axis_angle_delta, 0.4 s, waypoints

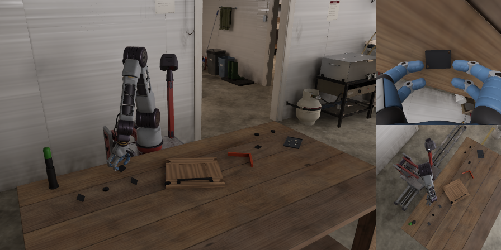R 533 -273 19, -24 -15 -96, 53 -85 0, 48, tips 18 -32 131, 18 32 130, -18 32 131, -18 -32 130. Base. Camera 2031 -683 881, -81 45 -38, 49 87 0

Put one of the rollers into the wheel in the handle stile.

position: -0.2 -0.2 -0.5; rotation: -0.76 -0.26 -0.59 0.1; gripper: 4.8; thumb: 0.0 0.1 0.0; index: 0.0 0.0 0.0; middle: 0.0 0.0 0.0; ring: 0.0 0.0 0.0
base: 0.0 0.0 0.0
